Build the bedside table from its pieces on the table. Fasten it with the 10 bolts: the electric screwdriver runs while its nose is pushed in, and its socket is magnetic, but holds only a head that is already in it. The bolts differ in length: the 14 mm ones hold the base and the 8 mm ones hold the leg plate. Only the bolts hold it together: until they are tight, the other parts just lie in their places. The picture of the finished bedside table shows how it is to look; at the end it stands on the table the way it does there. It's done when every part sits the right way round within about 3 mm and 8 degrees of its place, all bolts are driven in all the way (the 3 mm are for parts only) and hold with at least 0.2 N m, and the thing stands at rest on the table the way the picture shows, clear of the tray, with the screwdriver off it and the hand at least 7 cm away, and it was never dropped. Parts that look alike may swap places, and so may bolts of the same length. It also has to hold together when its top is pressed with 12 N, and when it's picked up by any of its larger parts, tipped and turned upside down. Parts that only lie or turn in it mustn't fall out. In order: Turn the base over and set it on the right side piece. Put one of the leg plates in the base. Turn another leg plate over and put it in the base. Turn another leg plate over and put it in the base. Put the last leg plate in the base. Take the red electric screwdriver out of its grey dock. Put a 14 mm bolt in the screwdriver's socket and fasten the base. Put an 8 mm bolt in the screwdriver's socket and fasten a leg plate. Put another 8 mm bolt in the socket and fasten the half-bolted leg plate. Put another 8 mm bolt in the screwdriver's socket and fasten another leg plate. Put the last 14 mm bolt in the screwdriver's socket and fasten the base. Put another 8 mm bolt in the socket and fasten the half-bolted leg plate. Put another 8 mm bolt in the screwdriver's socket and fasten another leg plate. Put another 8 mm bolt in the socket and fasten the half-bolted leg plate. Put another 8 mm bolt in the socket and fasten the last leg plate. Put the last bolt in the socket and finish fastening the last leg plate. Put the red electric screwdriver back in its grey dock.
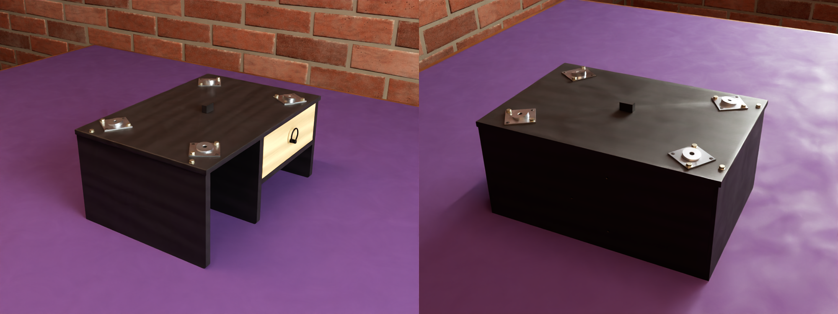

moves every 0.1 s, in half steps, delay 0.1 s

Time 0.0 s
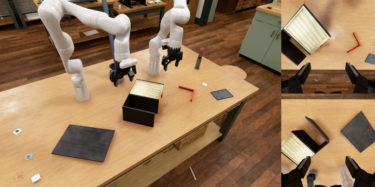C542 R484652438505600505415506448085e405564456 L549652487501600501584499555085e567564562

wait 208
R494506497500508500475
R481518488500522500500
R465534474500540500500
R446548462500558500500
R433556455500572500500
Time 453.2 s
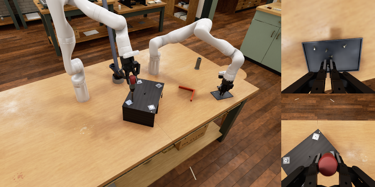C542 R496655447527592472417508445036e402557487 L663723511501600500597499522006e600605523

R498508501 L492496502
L490500503
L490500506
L489500504
L488498502
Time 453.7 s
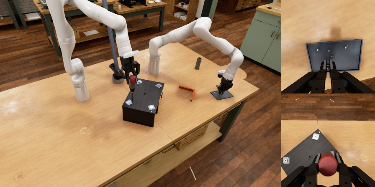C542 R495655447527592472417508445036e402557487 L661723512501600500597499523006e598603523

L488500502
L490500503
L490500503
L489502504
L489504504
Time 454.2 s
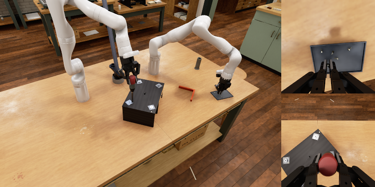C542 R495655447527592472417508445036e402557487 L657723512501600500597499523006e597601523

L490504503
L490504503
L490504503
L494506501
L498510501
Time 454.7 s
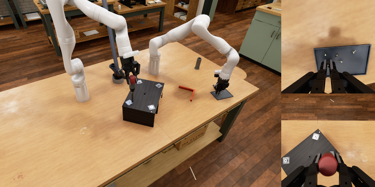C542 R495655447527592472417508445036e402557487 L655724513501600500597499522006e596600523

R500508500 L498512501
L501508502
L500502500500500500515
L500500500500500500509
hold
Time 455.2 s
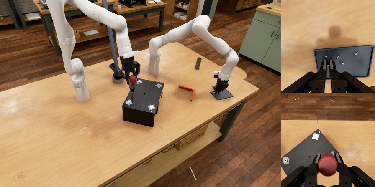C542 R496655447527592472417508445036e402557487 L655725513501600500597499522007e596601523

R498508501
hold
hold
hold
hold
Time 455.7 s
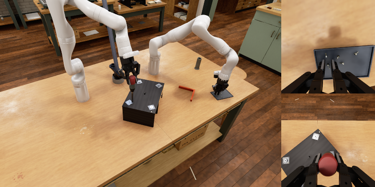C542 R495656448527592472417508445036e402557487 L655725513501600500597499522015e596601523

R499508498
L500494500
L502490499
L502486499
L501488497
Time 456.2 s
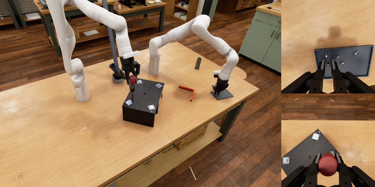C542 R496656447527592472417508445036e402557487 L655724513502600500597499522015e596600523

L499490498
L499490498
L500490500
L502490496
L502492492
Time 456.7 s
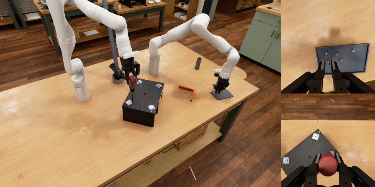C542 R495656447527592472417508445036e402557487 L655721512501600500597499522015e595599523

L501492490
L501494490
L502494492
L501494490
L502494492
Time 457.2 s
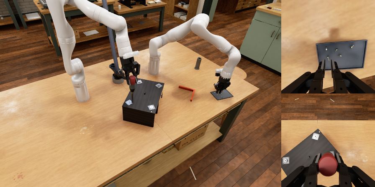C542 R495656447527592472417508445036e402557487 L656719510501600500597499522015e594599523

R498508501 L502496495
hold
hold
hold
R500508500
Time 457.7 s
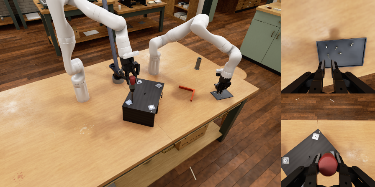C542 R495656447527592472417508445036e402557487 L656718509501600500597499522015e594599522

hold
hold
hold
R497508499
hold
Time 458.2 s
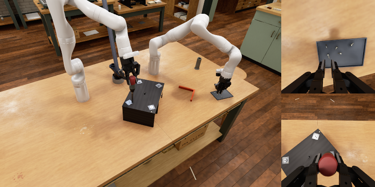C542 R495656447527592472417508445036e402557487 L656718509501600500597499522015e594599522

hold
R500508500
hold
R500510500
hold
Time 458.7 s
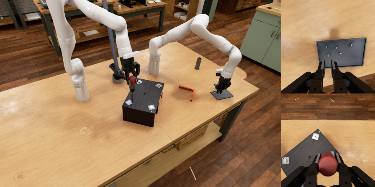C542 R495656447527592472417508445036e402557487 L656718509501600500597499522015e594599523

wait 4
R500510500
hold
hold
R498510501
hold
hold
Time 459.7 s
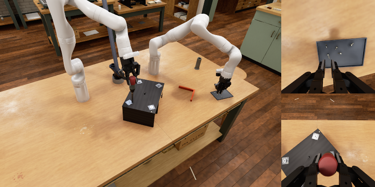C542 R495657448527592472417508445036e402557487 L656718509501600500597499522015e594599523

R499510498
hold
hold
hold
hold
hold
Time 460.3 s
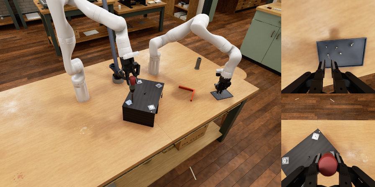C542 R495657447527592472417508445036e402557487 L656718509501600500597499522015e594599523

hold
Le487512477
hold
hold
hold
hold
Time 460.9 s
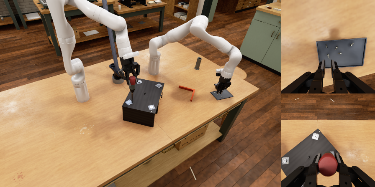C542 R495657447527592472417508445036e402557487 L656718509501600500597499522015e592601520

hold
hold
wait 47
L500502500500498500496
L502506499500490500500
L503510501500482500500
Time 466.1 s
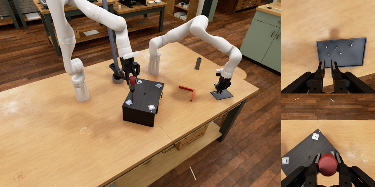C542 R495657447527592472417508445036e402557487 L656719509501600500597499525010e592601519

L503510501500480500500
L503510501500478500500
L502514499500472500500
L502518499500472500500
L502518499500482500500
